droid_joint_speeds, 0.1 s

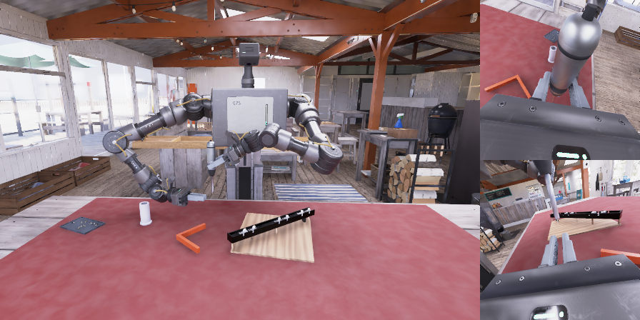R joints 34 69 -118 113 39 38 -145, 270 -230 93, 34 94 0, 94 -34 0, 11. L joints 60 5 -77 125 -49 -31 -96, 287 -188 243, -8 -87 -49, -100 9 0, 35. Torso joints 747. Base. Camera 1359 -188 527, -96 11 -24, 11 99 0

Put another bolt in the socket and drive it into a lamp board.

[0.20, -0.15, 0.02, 0.35, -0.38, -0.69, -0.22, 0.90, -0.01, 0.47, 0.11, 0.32, -0.01, 0.21, -0.01, 1.00, 0.000, 0.000, 0.000, 0.00]
